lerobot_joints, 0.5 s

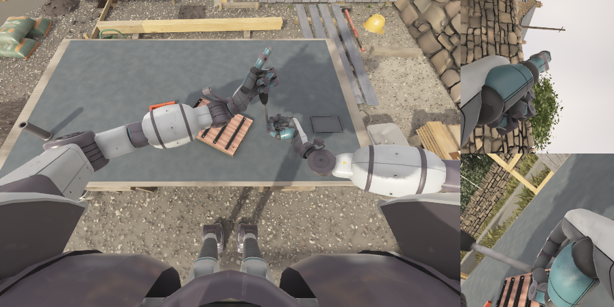R joints 58 70 -100 125 -61 -37 -150, 494 -147 147, 33 92 -21, 91 -37 -20, 0, tips 24 49 133, 28 65 135, 9 56 78. L joints 55 33 -77 105 32 38 134, 503 -144 373, -43 -62 65, -83 56 -2, 0, tips 84 -118 98, 31 -44 81, 7 -42 72. Torso joints 533. Base. Head 0 68. Camera 130 0 724, 38 0 -93, 0 -100 0
{"right_j1.pos": 58.4, "right_j2.pos": 70.3, "right_j3.pos": -99.5, "right_j4.pos": 125.2, "right_j5.pos": -61.3, "right_j6.pos": -37.1, "right_j7.pos": -149.6, "right_grip.pos": 0, "right_thumb_x.pos": 24.5, "right_thumb_y.pos": 49.0, "right_thumb_z.pos": 132.8, "right_index_x.pos": 27.8, "right_index_y.pos": 65.1, "right_index_z.pos": 135.3, "right_middle_x.pos": 8.8, "right_middle_y.pos": 56.3, "right_middle_z.pos": 78.4, "left_j1.pos": 55.4, "left_j2.pos": 33.4, "left_j3.pos": -76.9, "left_j4.pos": 105.1, "left_j5.pos": 31.9, "left_j6.pos": 38.4, "left_j7.pos": 134.5, "left_grip.pos": 0, "left_thumb_x.pos": 84.2, "left_thumb_y.pos": -117.9, "left_thumb_z.pos": 97.8, "left_index_x.pos": 31.2, "left_index_y.pos": -44.1, "left_index_z.pos": 81.0, "left_middle_x.pos": 6.6, "left_middle_y.pos": -41.6, "left_middle_z.pos": 72.1, "t1.pos": 533.1, "forward.pos": 0.0, "left.pos": 0.0, "turn_left.pos": 0.0, "pan.pos": 0.1, "tilt.pos": 67.9}

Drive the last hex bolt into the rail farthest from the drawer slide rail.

{"right_j1.pos": 58.4, "right_j2.pos": 70.3, "right_j3.pos": -99.6, "right_j4.pos": 125.2, "right_j5.pos": -61.4, "right_j6.pos": -37.1, "right_j7.pos": -149.5, "right_grip.pos": 0, "right_thumb_x.pos": 24.7, "right_thumb_y.pos": 52.6, "right_thumb_z.pos": 131.7, "right_index_x.pos": 28.3, "right_index_y.pos": 62.5, "right_index_z.pos": 133.8, "right_middle_x.pos": 8.8, "right_middle_y.pos": 56.3, "right_middle_z.pos": 78.3, "left_j1.pos": 56.1, "left_j2.pos": 33.8, "left_j3.pos": -76.6, "left_j4.pos": 105.8, "left_j5.pos": 32.2, "left_j6.pos": 37.6, "left_j7.pos": 134.8, "left_grip.pos": 0, "left_thumb_x.pos": 83.4, "left_thumb_y.pos": -118.1, "left_thumb_z.pos": 98.2, "left_index_x.pos": 31.7, "left_index_y.pos": -46.2, "left_index_z.pos": 76.3, "left_middle_x.pos": 7.1, "left_middle_y.pos": -45.7, "left_middle_z.pos": 69.7, "t1.pos": 533.2, "forward.pos": 0.0, "left.pos": 0.2, "turn_left.pos": 0.0, "pan.pos": 0.1, "tilt.pos": 67.9}
